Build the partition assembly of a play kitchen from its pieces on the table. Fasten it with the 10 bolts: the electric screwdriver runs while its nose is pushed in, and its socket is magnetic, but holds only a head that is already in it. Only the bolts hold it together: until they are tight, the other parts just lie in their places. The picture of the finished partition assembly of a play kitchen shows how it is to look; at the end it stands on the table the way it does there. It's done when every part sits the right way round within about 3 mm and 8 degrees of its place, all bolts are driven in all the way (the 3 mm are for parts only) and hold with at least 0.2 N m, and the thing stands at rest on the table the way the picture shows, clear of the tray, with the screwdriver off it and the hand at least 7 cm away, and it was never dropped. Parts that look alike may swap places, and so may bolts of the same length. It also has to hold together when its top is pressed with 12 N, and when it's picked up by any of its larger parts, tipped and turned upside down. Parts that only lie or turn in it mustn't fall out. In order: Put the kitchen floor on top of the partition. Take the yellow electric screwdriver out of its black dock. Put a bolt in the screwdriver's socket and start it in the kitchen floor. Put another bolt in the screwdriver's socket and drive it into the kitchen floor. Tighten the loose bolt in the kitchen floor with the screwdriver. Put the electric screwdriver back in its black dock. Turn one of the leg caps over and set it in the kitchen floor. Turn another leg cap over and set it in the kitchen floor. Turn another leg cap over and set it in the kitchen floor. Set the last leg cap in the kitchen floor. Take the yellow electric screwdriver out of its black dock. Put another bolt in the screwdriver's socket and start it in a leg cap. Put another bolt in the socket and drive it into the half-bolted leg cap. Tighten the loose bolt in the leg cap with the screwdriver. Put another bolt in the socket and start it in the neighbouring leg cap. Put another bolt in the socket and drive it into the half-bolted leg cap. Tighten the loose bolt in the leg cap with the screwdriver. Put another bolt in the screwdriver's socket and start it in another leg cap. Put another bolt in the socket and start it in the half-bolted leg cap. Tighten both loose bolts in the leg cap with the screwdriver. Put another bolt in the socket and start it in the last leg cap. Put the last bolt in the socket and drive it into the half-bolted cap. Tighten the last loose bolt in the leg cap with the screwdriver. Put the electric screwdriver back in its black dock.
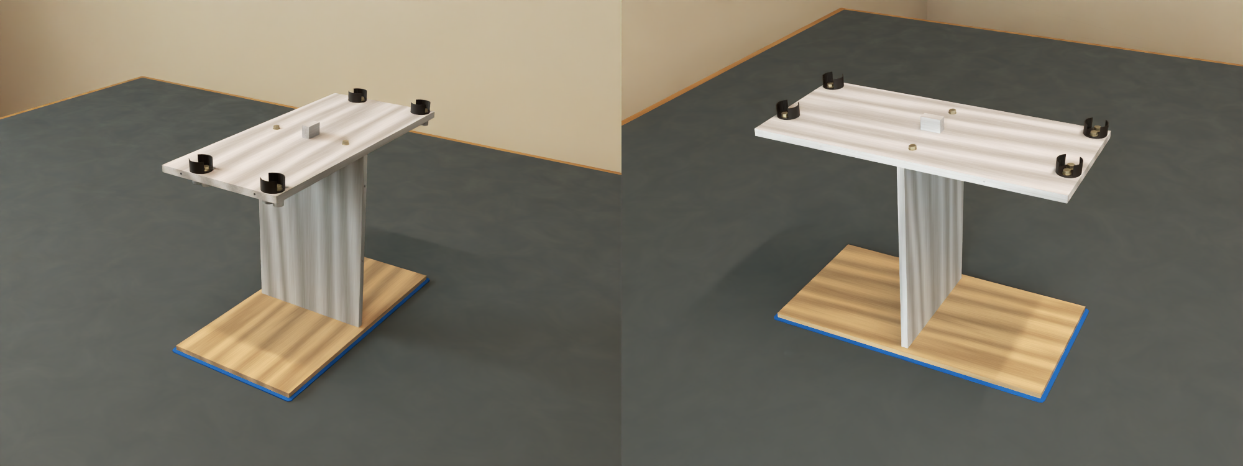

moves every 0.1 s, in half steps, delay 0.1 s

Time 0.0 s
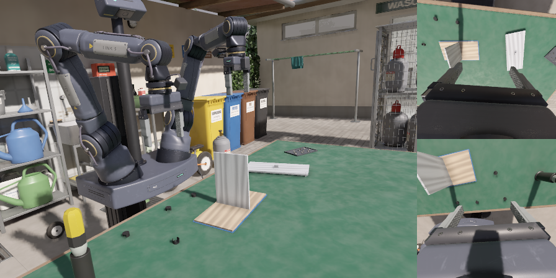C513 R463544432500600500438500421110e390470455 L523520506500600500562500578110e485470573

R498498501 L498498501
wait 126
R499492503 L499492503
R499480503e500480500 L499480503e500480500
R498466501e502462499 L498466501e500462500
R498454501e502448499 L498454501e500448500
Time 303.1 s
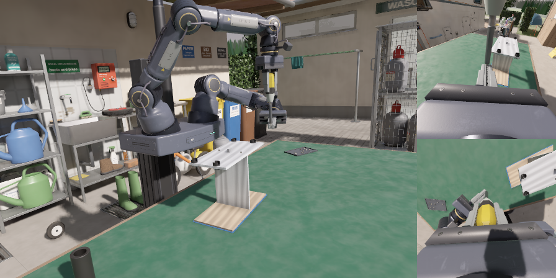C513 R555521513500600499424500434033e481453489 L555555513471520406405501530001e562541645

R497500499500422500500
R497500499500420500500
R496500502500444500500
R496500502502492499500
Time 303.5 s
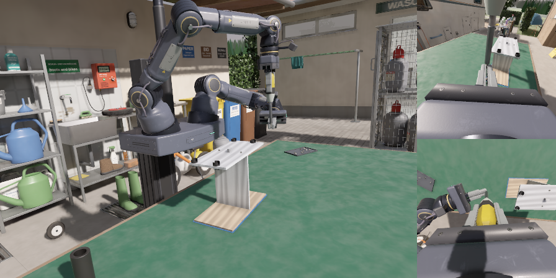C513 R555521513500600499468499405033e482456486 L555555513471520406405501530001e562541645

R496500502502508499500
R496500502502476499500
R496500502500440500500
R497500499500426500500e508518482
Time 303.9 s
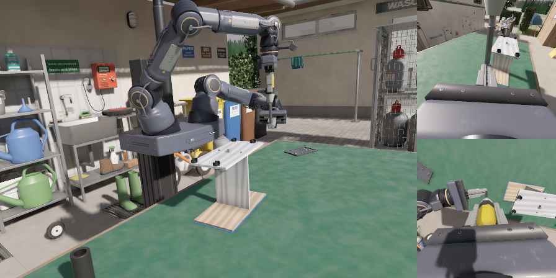C513 R555521513500600499480499402033e482456485 L555555513471520406405501530001e562541645

R497500499503428501500
R497500499503436501500
R496500502502458499500
R496500502500502500500
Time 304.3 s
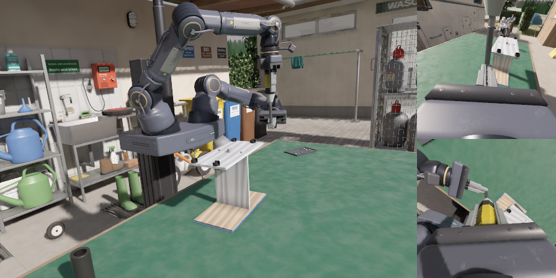C513 R555521513500600500528500404033e483459483 L555555513471520406405501530001e562541645

R496500502502532499500
R496500500502536499500
R496500502502526499500
R496500502500514500500
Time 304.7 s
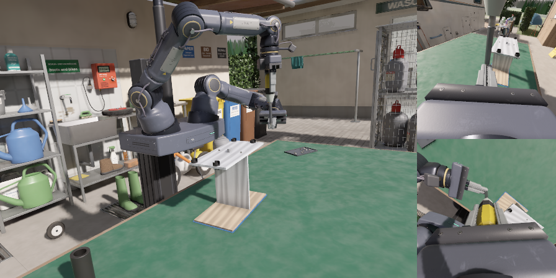C513 R555521513500600500511500401033e482457484 L555555513471520406405501530001e562541645

hold
hold
hold
hold
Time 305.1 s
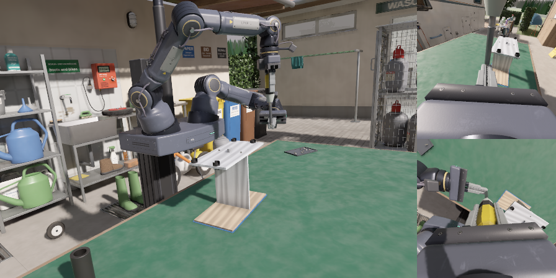C513 R555521513500600499507499400033e482457484 L555555513471520406405501530001e562541645

hold
hold
R496500500502502499500
R498498501502518499500
R498498501502538499500
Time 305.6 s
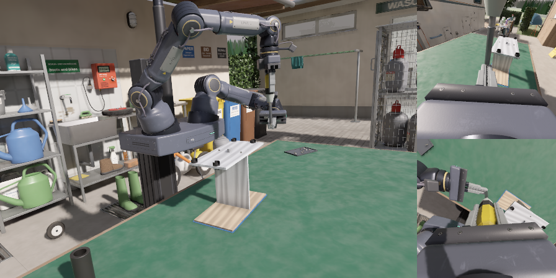C513 R555521513500600499506499400033e482457484 L555555513471520406405501530001e562541645

R499498498502554499500
R498498496502562499500e500498504
R496498495500566500500
R494498496500568500500
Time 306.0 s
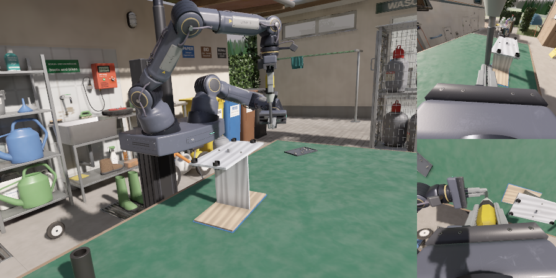C513 R555521513500600500466500406033e482456486 L555555513471519406405501530001e562541645

R493498499499564498500
R493498503498558501500
R497498503498546501500
R500498504500532500500
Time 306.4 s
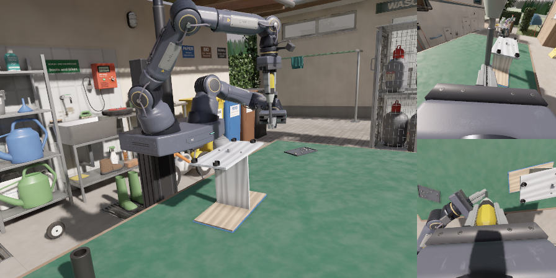C513 R555522513500600500429500430033e481453489 L555554513471519406405501530001e562541645

R500498500500506500500
R497498499500480500500
R497498497502448499500
R497498499500426500500e506516478
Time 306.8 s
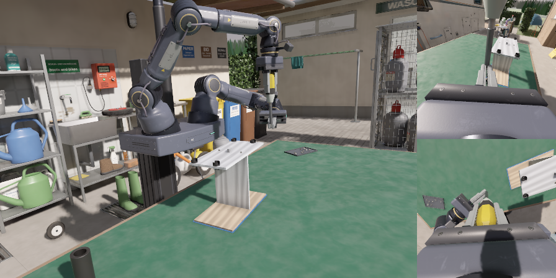C513 R555522513500600500431500428033e481454488 L555555513471519406405501530002e562541645

R496498500500420500500
R497498499500432500500
R496498500500472500500
R496498502500512500500
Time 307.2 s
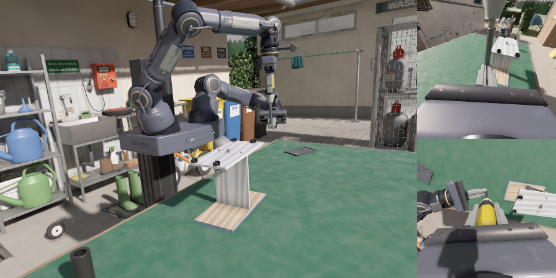C513 R555522513500600500475500403033e482456485 L555555513471519406405501530001e562541645

R496496502500494500500
R496496502500452500500
R496498500500428500500
R496498500502424499500
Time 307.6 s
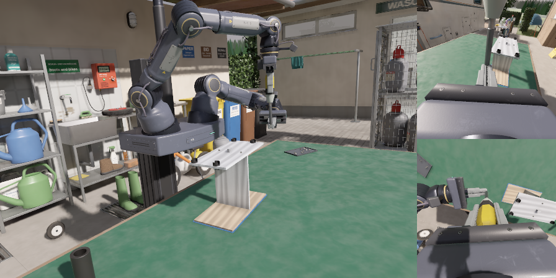C513 R555522513500600499491499400033e482457485 L555555513471519406405501530002e562541645

R496498500502432499500e508518482
R496498500500444500500
R497498499500484500500
R497498499501524502500
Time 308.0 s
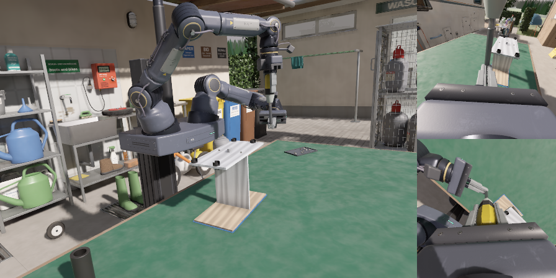C513 R555522513500600500534500406033e483459482 L555555513471519406405501530002e562541645

R498498501500538500500
R496498502500532500500
R496498500500518500500
hold
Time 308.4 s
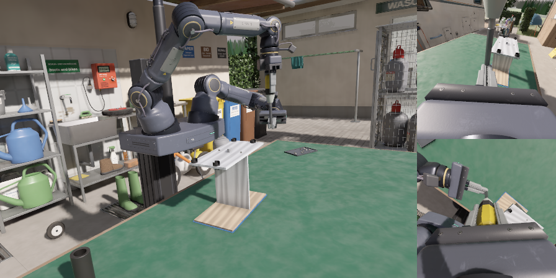C513 R555522513500600500513500401033e483458483 L555555513471519406405501530001e562541645

hold
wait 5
R497496499
hold
R496494500
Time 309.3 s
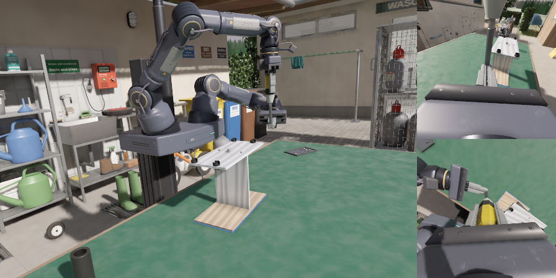C513 R555522513500600500511500401033e483458483 L555555513471519406405501530001e562541645

R496494502
hold
hold
hold
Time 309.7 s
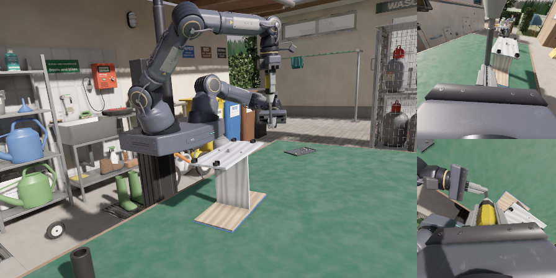C513 R555522513500600500511500401033e483458484 L555554513471519406405501530001e562541645

hold
hold
hold
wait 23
L497500499500500500515
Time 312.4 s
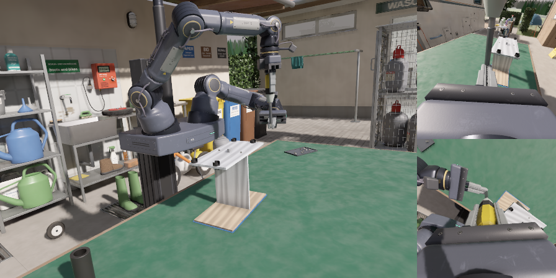C513 R555521513500600500511500401033e483458484 L555555513471519406405501530001e562541645

L497500499500500500509
hold
hold
hold
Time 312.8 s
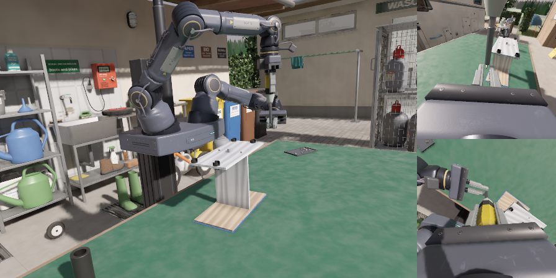C513 R555521513500600500511500401033e483458484 L555555513471519406405500530011e562542645

hold
R497490499 L499500507
R497478499 L504502520
R491466493500502500500 L511508539502500499500
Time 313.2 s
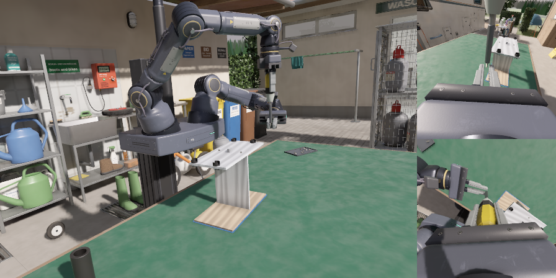C513 R555520513500600500511500401033e483457484 L556555515471519406405500530010e560542646

R479462480500504500500 L523516556506500498500
R463464461499510498500 L536524574512502493500
R443472443500520500500 L545528585521502489500e477452550
R428478430500530500500 L553530593532502487500
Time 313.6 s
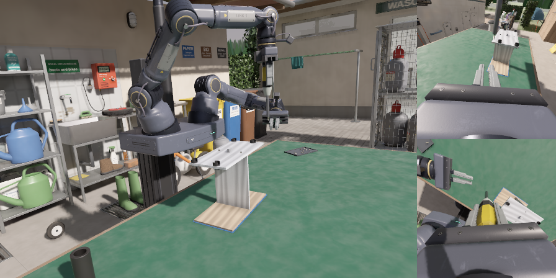C513 R549513506500600500503500400033e474453481 L563560529471529409405502531010e554539656

R424484425500538500500e419474470 L552532591537502485500
R423486423500542500500 L557534591540502482500
R423490423501542502500 L557536591540502482500
R423492421500542500500 L558536595541502483500
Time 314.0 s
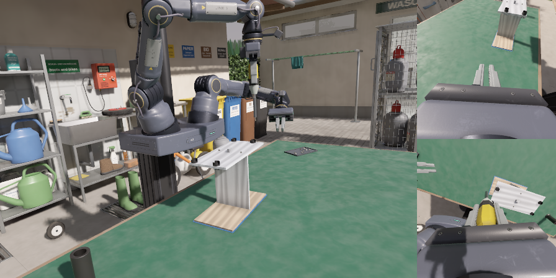C513 R533511490500600500475500403033e456447476 L575567549475556421406504533010e552521663

R422492419500542500500 L559538597541502483500
R424494419500542500500 L559538597541504483500
R425498421500542500500 L560538594541504483500
R425500422500542500500 L558536591541504483490
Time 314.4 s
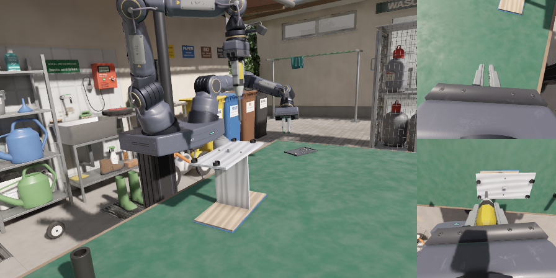C513 R517510473500600500446500416033e439442478 L588576569481579441407505536010e552508663

R423502423500542500500 L561536592542504485500
R420504420499542503500 L564538595542504485500
R421504422498542501500 L564538595542504485500
R419506423500542500500 L564540595543504483500
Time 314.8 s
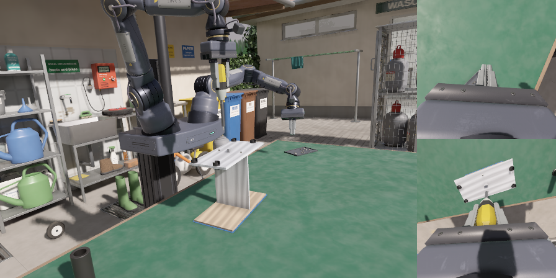C513 R502512456500600500423500436033e429440482 L601584589489594467408503540000e555501659

R420512425500542500500 L565540592543504483500
R428518428500536500500 L561544585538504487500
R434524432500528500500 L557552583532504489500
R448530446500518500500 L545554568525504492500
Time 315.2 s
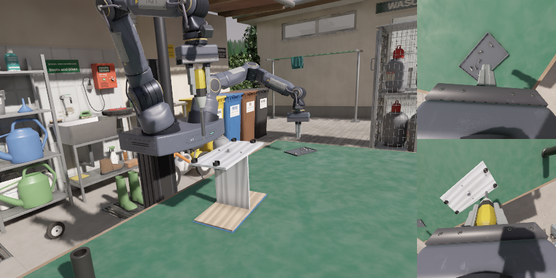C513 R487516441501600500409501458033e424439485 L615593607498600494410501543000e559501654

R466534469e494508485 L530550546515502494500
R485534489499502503500 L515540522
R493530499 L504530509
R497520503500500500500 L501518502
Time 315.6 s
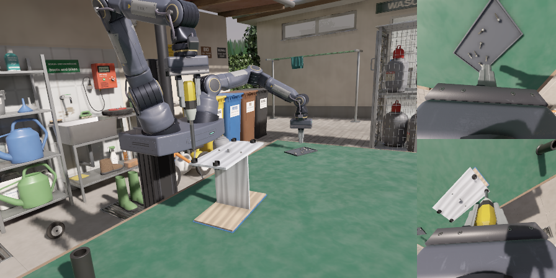C513 R482523437499600500408499462033e423440482 L619603614500600500410500544000e562506652

L497508499
hold
L497498499
hold
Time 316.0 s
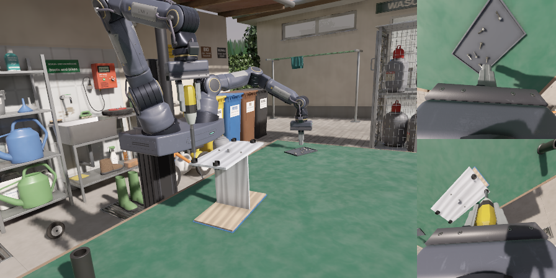C513 R482524437500600500408500462033e423441482 L619604614500600500410500544000e562507652

hold
hold
hold
hold
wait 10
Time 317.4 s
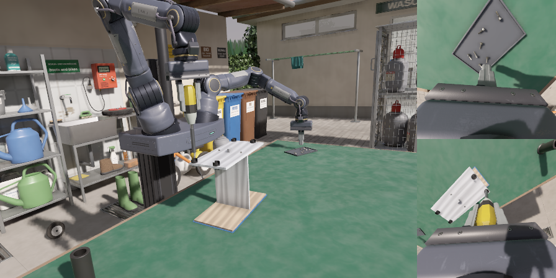C513 R482524437500600500408500462033e423441482 L619604614500600500410500544000e562507652

hold
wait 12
R496502502
R497508503
R496514506
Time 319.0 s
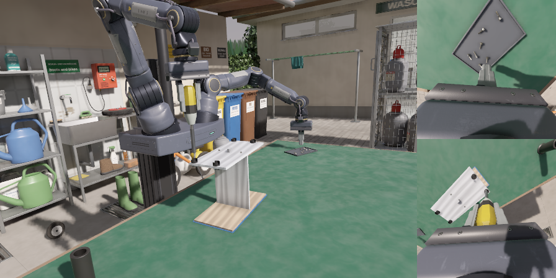C513 R482525437500600500408500462033e423441482 L619604614500600500410500544000e562507652

R498516505
R497514503
R498508501
R498504501
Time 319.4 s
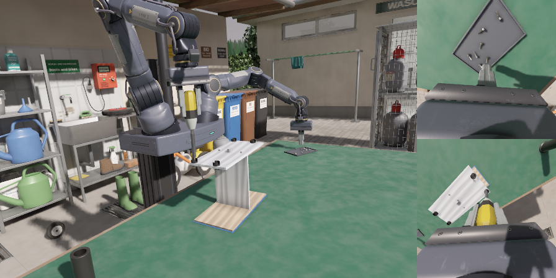C513 R482529438500600500408500462033e424441481 L619604614500600500410500544000e562507652

R498502501
hold
hold
hold
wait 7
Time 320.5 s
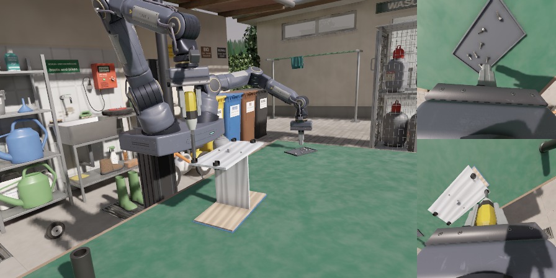C513 R482529438500600500408500462033e424441481 L619604614500600500410500544000e562507652

R496500500
R496498500
hold
hold
hold
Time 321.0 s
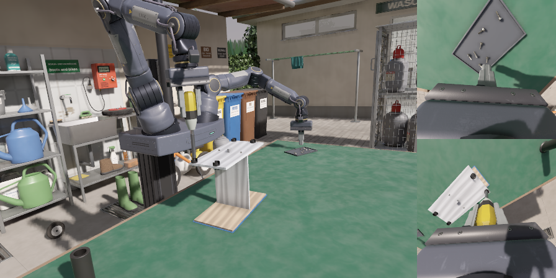C513 R482529438500600500408500462033e423441481 L619604614500600500410500544000e562507652

hold
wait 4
R499496498
R501494497
hold
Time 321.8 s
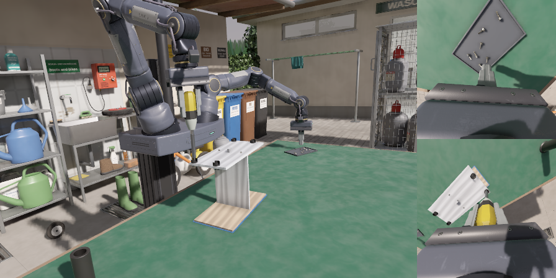C513 R482528438500600500408500462033e424441481 L619604614500600500410500544000e562507652

R502498499
hold
R500500500
hold
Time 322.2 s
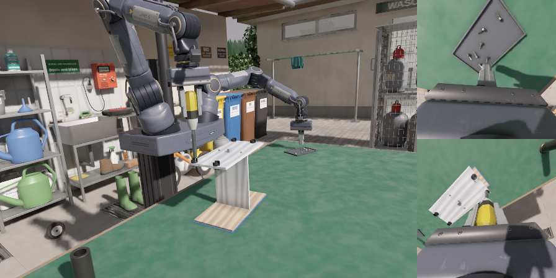C513 R483528437500600500408500462033e424441480 L619604614500600500410500544000e562507652

R498502501
hold
hold
hold
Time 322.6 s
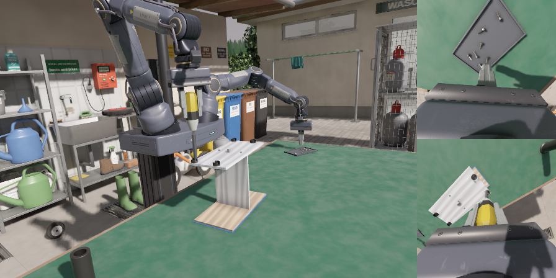C513 R483529437500600500408500462033e424441480 L619604614500600500410500544000e562507652

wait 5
R497500499
R497502499
R496504500
R496502502
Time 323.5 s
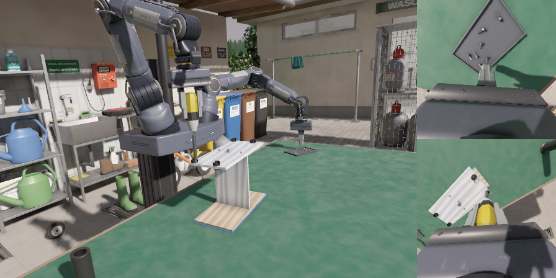C513 R483530437500600500408500462033e424442480 L619604614500600500410500544000e562507652

R498502501
hold
R497500499
hold
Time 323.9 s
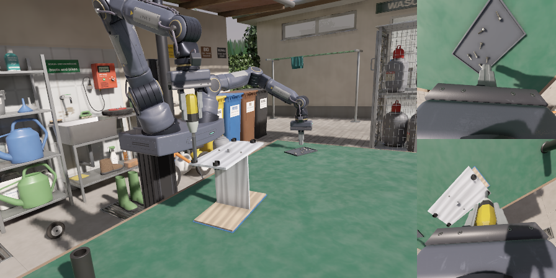C513 R483530437500600501408500462033e425442479 L619604614500600500410500544000e562507652

hold
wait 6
R498500501
R498502501
R498504501
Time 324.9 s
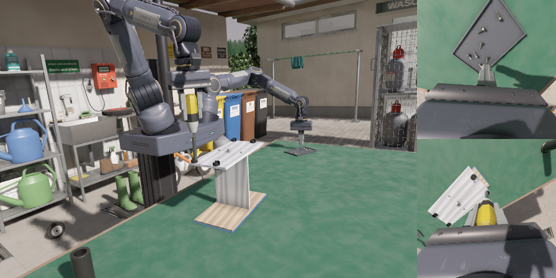C513 R483530437500600501408500462033e425442479 L619604614500600500410500544000e562507652

R496506502
R496508502
R496508502
hold
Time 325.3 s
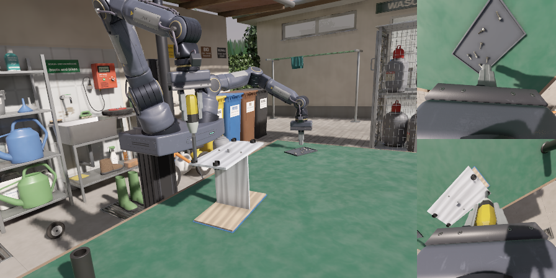C513 R483531438500600500408500462033e424442480 L619604614500600500410500544000e562507652

hold
hold
R498506501
hold
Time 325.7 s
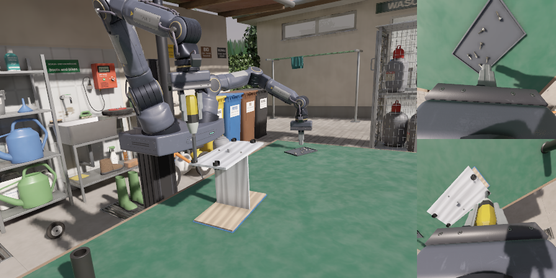C513 R483531438500600500408500462033e425442479 L619604614500600500410500544000e562507652

hold
R496506500
hold
hold
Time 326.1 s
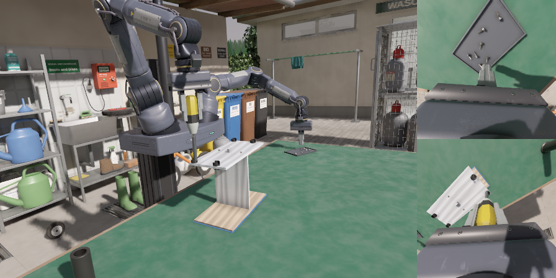C513 R483531438500600500408500462033e425442479 L619604614500600500410500544000e562507652

R498502501
R498500501
R498498501
hold
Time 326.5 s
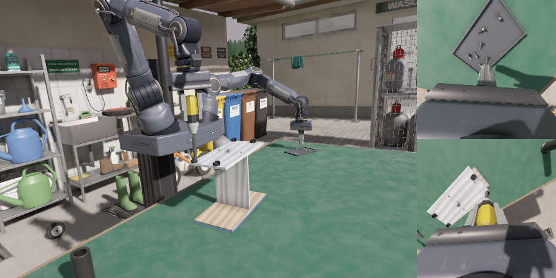C513 R483531438500600500408500462033e425442480 L619604614500600500410500544000e562507652

hold
hold
hold
hold
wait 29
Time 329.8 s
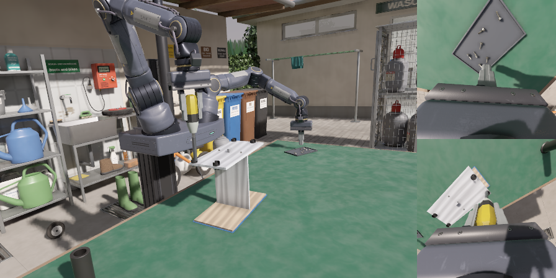C513 R483531438500600500408500462033e425442480 L619604614500600500410500544000e562507652

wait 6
L497502497
L494508490
L490512487
L490512485
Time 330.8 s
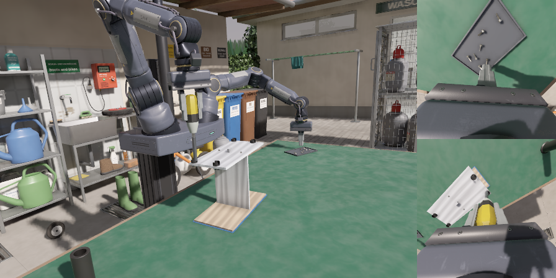C513 R483531438500600500408500462033e425442480 L618605612500600500410500544000e563507651

L494512490
L498510494
L500508500
L498506501
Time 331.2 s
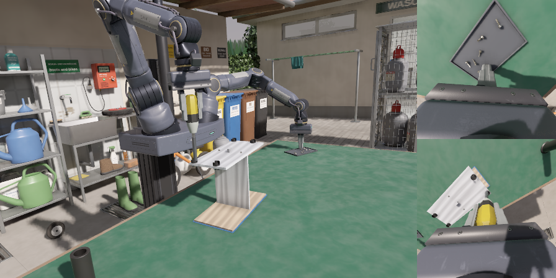C513 R483531438500600500408500462033e425442480 L618608611500600500410500544000e563509650

hold
L497500497
L496500495
L495502493
